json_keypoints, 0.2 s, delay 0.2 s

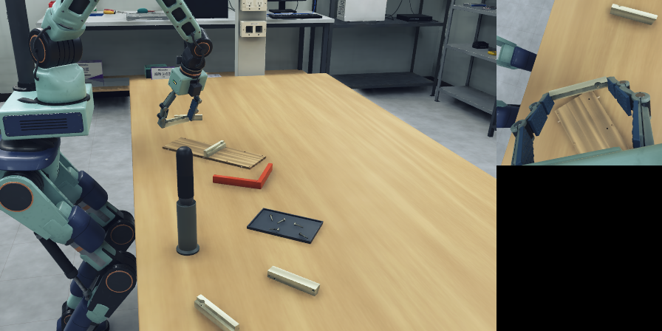R 353 64 836, -22 37 -90, 86 51 0, 100. Base. Camera 236 -1452 1330, 21 89 -40, 98 -22 2
{"arm": {"points": [379.8, 20.3, 944.3, 301.7, 34.0, 836.1, 404.9, 94.7, 835.6]}, "base": [0.0, 0.0, 0.000]}

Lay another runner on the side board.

{"arm": {"points": [400.1, -14.8, 911.6, 312.9, -10.4, 812.1, 389.4, 71.1, 811.4]}, "base": [0.0, -0.1, 0.000]}
